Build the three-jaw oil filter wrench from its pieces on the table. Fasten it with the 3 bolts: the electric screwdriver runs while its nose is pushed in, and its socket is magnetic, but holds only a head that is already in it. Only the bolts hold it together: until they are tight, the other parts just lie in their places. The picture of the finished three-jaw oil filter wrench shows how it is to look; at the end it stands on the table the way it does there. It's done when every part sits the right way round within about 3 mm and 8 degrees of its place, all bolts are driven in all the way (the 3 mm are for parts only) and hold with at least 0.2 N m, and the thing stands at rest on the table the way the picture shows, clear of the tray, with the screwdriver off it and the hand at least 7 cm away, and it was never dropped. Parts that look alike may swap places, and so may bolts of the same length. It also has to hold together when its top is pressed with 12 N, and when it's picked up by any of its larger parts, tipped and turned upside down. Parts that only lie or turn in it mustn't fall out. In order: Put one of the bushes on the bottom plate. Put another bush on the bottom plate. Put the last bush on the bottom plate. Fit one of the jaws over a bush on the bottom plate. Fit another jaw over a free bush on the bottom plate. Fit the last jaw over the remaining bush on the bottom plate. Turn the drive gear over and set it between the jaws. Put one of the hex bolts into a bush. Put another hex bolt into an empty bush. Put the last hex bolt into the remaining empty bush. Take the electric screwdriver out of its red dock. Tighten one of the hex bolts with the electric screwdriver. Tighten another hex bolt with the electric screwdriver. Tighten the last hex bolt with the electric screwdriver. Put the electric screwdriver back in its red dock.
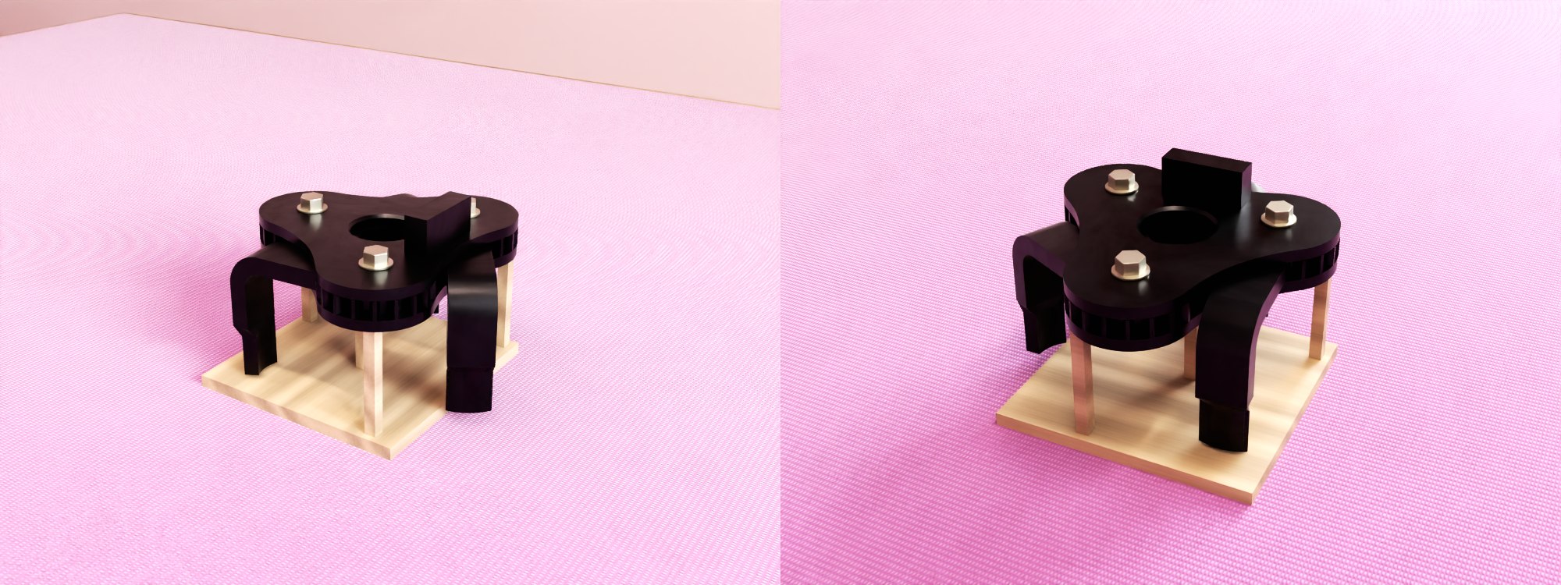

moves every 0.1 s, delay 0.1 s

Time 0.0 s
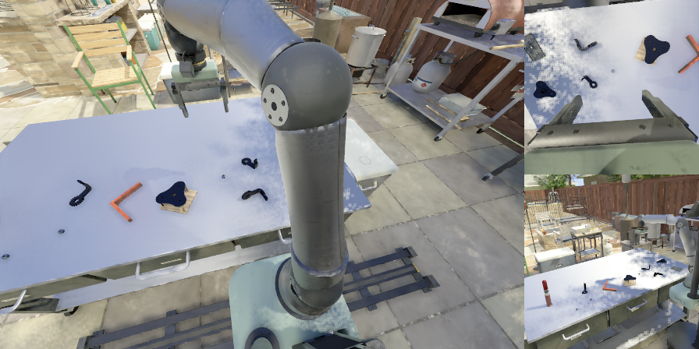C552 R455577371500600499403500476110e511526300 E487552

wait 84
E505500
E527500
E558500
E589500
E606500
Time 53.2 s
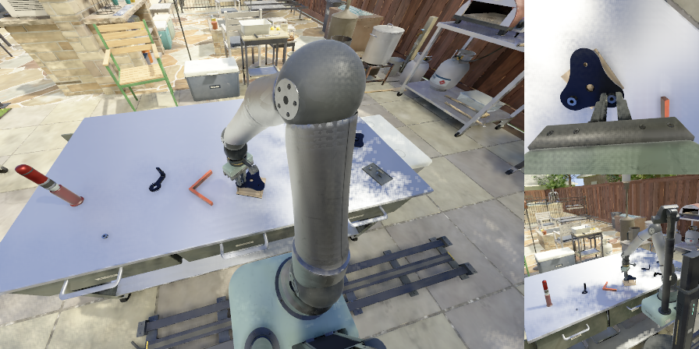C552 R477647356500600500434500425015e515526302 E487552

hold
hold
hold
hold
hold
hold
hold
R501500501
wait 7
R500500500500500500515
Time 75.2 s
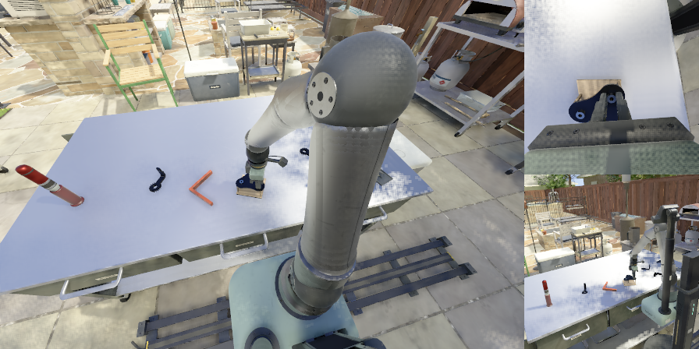C552 R495647353501600498490499401017e524523298 E487552

hold
hold
hold
R500497500
R500494500
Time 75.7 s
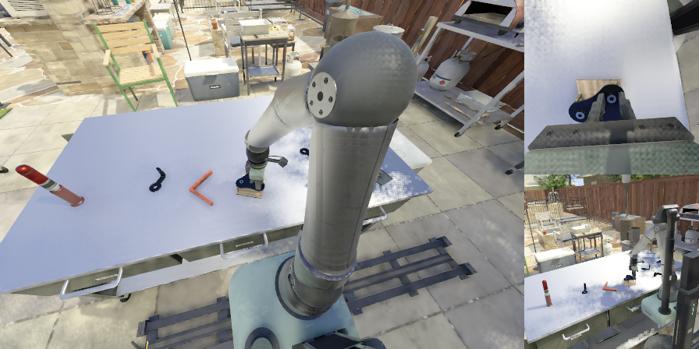C552 R495647353501600498490498401025e524523297 E487552

R500491500
R500489500
R500490500
R500494499
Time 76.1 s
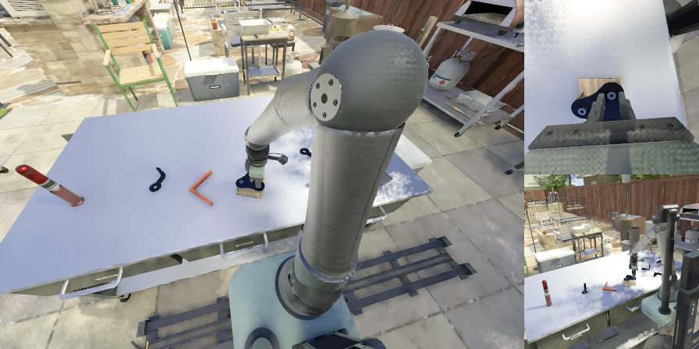C552 R495643353501600499490499401025e524522294 E487552

R500497499
hold
hold
hold
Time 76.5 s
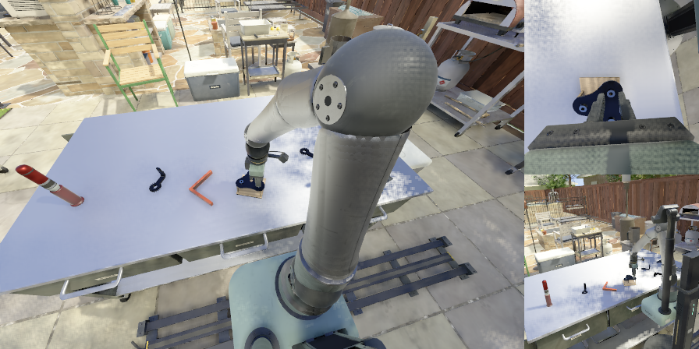C552 R495641352501600498490499401025e525522293 E487552

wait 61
R500496500
R501489501
R501481501500500500513
R500474500
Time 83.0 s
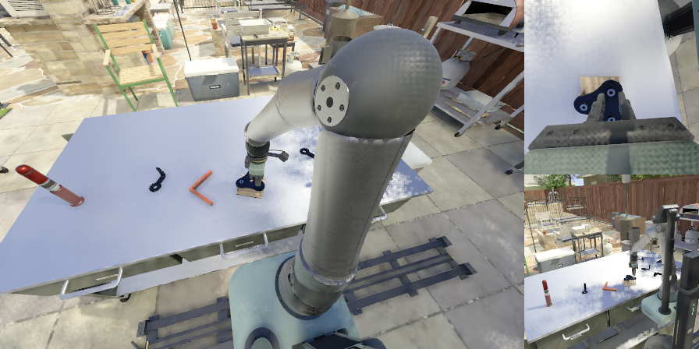C552 R496638353501600498490499401025e525521290 E487552

R500473500
R499480501
R499488501
hold
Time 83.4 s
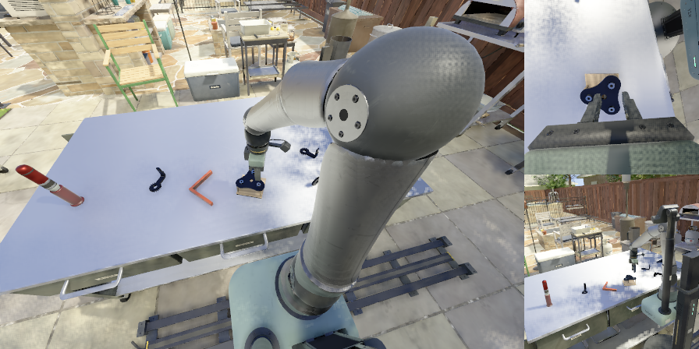C552 R495628353501600499490499401038e525519284 E487552

hold
hold
hold
hold
B500505500
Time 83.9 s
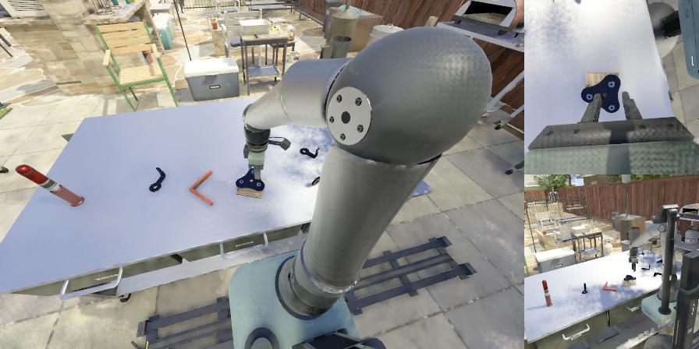C552 R495627353501600499490499401038e525519284 E487552

B500515500
B500528500
B500539501
B500549501
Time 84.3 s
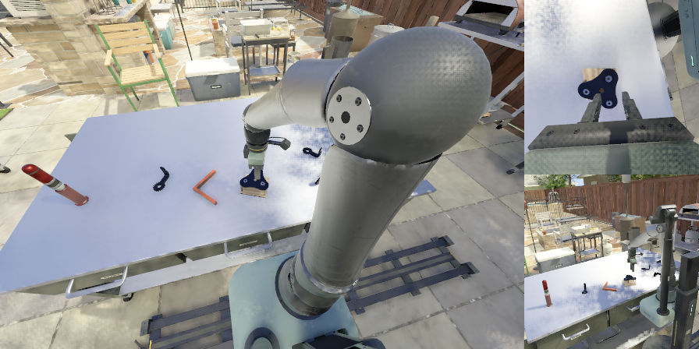C552 R495628353501600498490498401038e523519283 E487552

B500556501
B500561501
B500563501
B501562501
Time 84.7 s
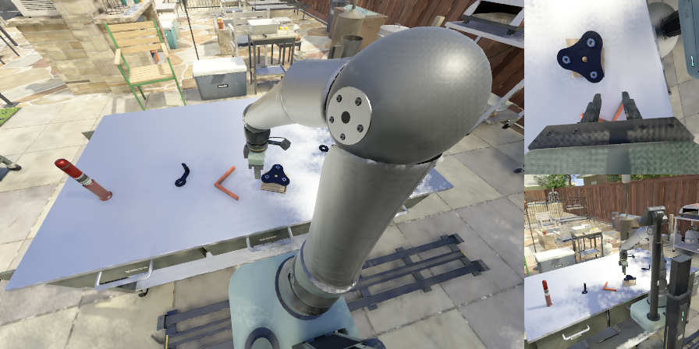C552 R495628353501600498490499401038e522519283 E487552

B501559501
B500554501
B500546500
B500536500
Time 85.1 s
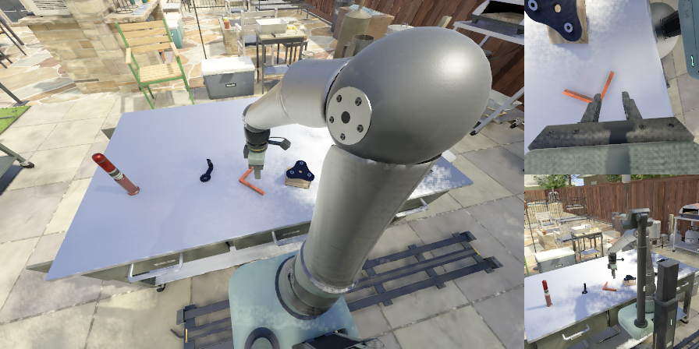C552 R495627353501600499490499401038e523519284 E487552

B500525500
B500513501
hold
hold
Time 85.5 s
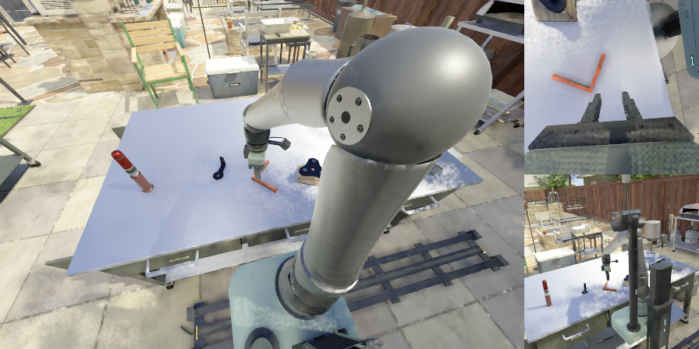C552 R495628353501600499490499401038e526519284 E487552

hold
hold
hold
hold
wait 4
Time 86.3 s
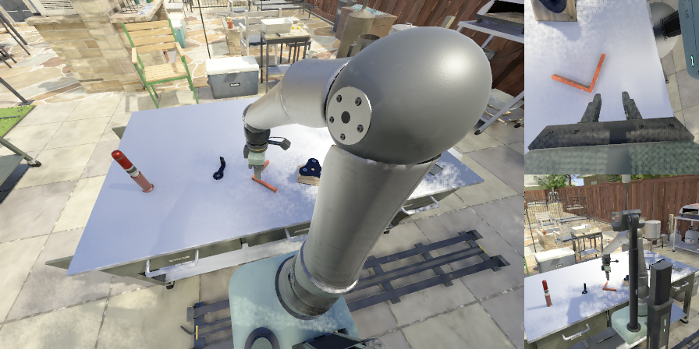C552 R495628353501600498490499401038e525519284 E487552

hold
R498501502499498500500
R495502506498495501500
R489504512497490502500
R482506518495484503500
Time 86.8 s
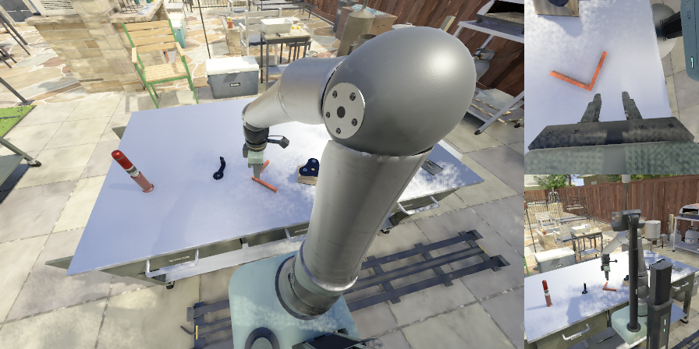C552 R493628356499600496498496400038e525521289 E487552

R477507525493478504500
R474507529492474505500
R472508531492473506500
R471509532492473507500
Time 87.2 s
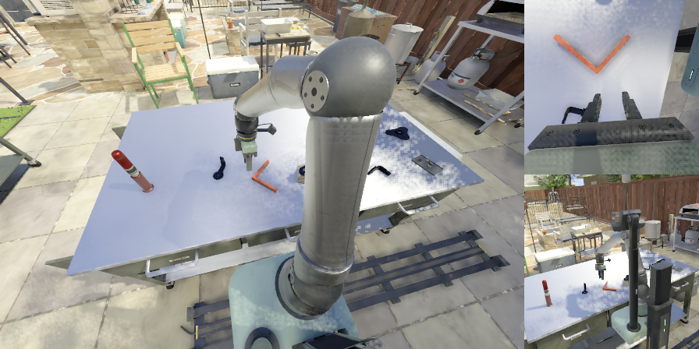C552 R482632368496598483535485408038e523528310 E487552

R471509531492473509500
R470508531492473510500
R470507531493474511500
R469509532493474511500
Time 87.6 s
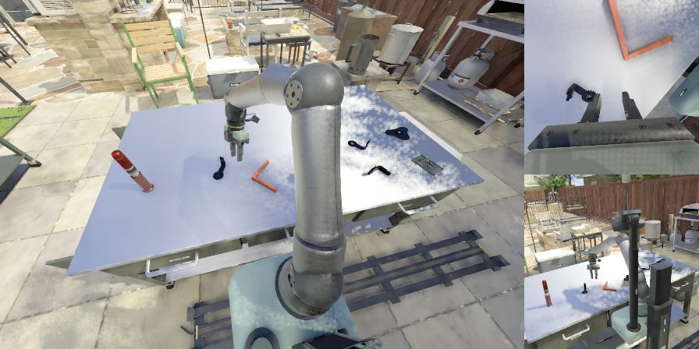C552 R468635382492594468572483433038e521544332 E487552

R471510532493474512500
R472510530493475513500
R476511524495479513500
R479516517496484511500
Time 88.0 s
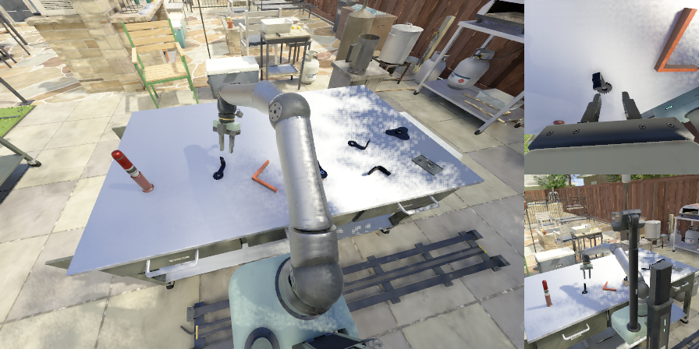C552 R456639395489589455594494465038e513567349 E487552

R486520510497489507500
R492523504499494504500
R497521500
R499515499500500500500
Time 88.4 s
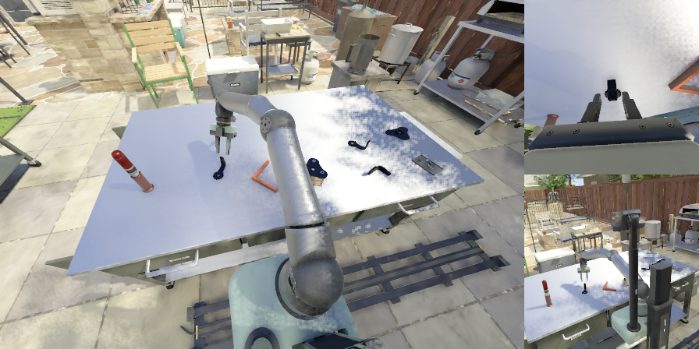C552 R452649397488586451597500476038e509577353 E487552

R500508499
R500503500
hold
hold
hold
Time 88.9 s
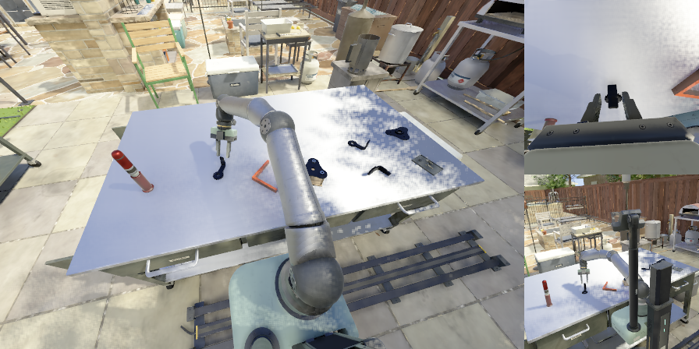C552 R452651397488586451597500476038e509578354 E487552

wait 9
R500502498
R500504496
R500507494501501500500
R500511493
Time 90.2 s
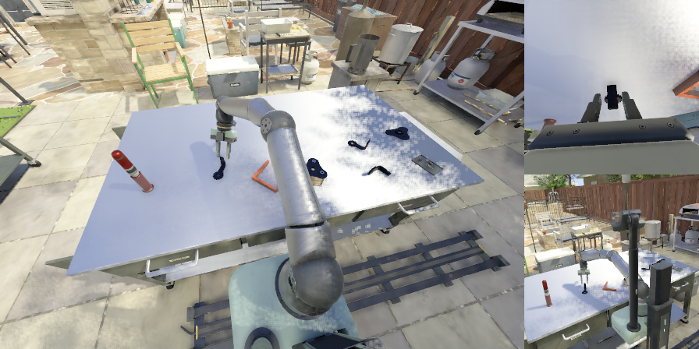C552 R452653395488587452597500475038e510577353 E487552

R500512493
R499512494
R499508495
R499505498
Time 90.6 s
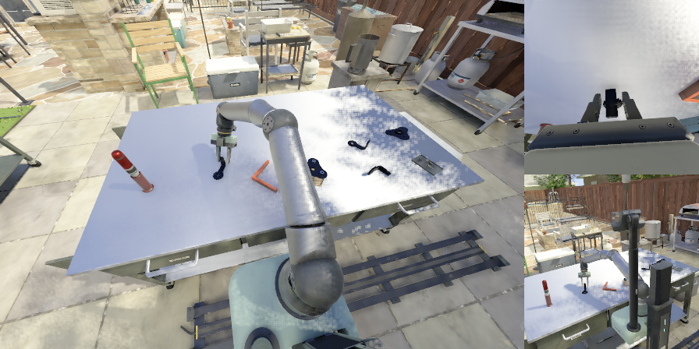C552 R452658393488587452597500475038e511576353 E487552

R500502500
hold
R500500500500500500471
hold
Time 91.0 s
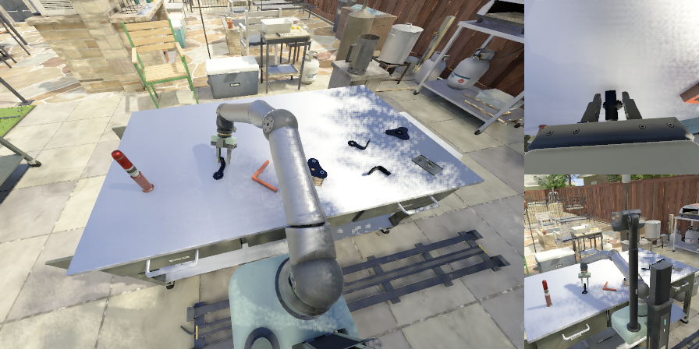C552 R452658393488587452597500475021e511577354 E487552

hold
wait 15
R499497499
R499494499
R500487500500501500500
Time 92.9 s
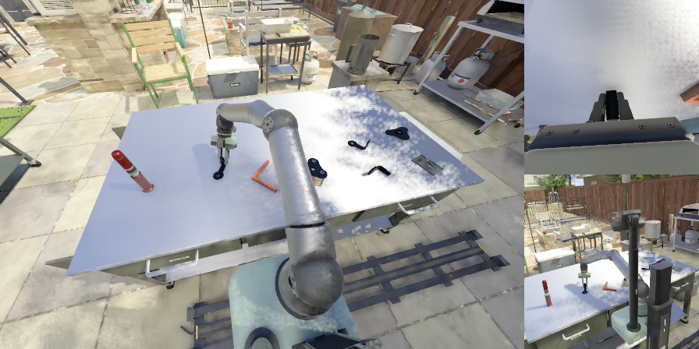C552 R451657392488587452597500475020e511576353 E487552

R502481500501501498500
R505480499503502493500
R508484498505504488500
R511489498507507483500
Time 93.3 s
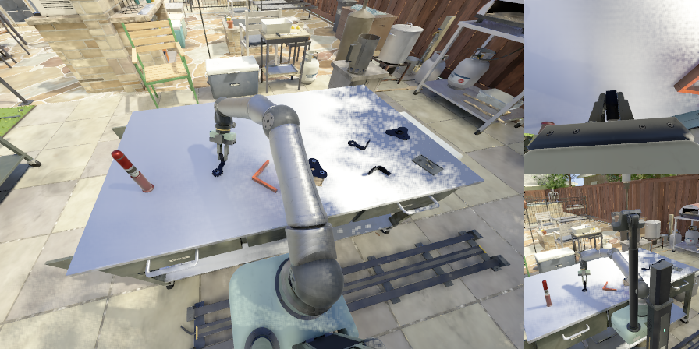C552 R453650392493589456596493472020e510569350 E487552

R513491498510509479500
R514493498513510476500
R515494498515510476500
R516493498516510477500
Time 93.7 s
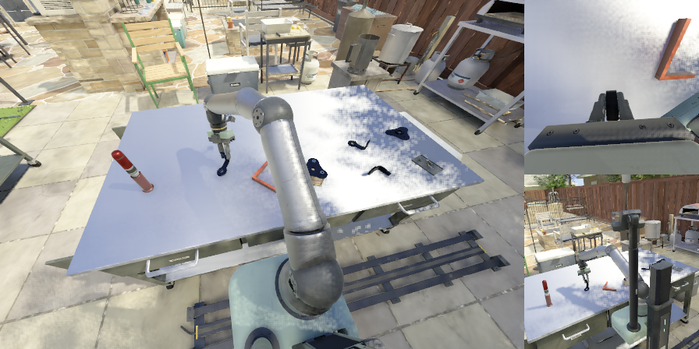C552 R459647391518594471585470456020e502560342 E487552

R516492498517510478500
R515492497519510480500
R516492497521509480500
R516491498522509481500
